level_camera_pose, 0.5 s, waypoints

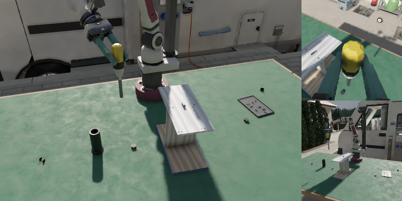R -97 355 718, 58 53 -62, -74 1 -68, 33. Camera 745, 0 58 81, 100 0 0
R476589430558553438426501432033

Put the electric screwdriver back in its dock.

R451610427538553424411500455000
